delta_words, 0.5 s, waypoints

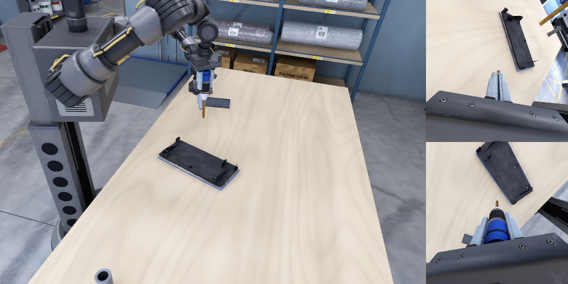R -1 516 1079, 0 100 0, -85 0 -53, 35. L -13 720 1268, 9 63 -77, -82 -40 -42, 2. Base. Camera 1575, 3 59 81, 100 -6 0

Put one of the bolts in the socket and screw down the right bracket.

R left 22 down 13 away 53 cw 7 close 10 L left 11 up 9 near 100 tipnear 21 cw 14 tipright 27 close 2
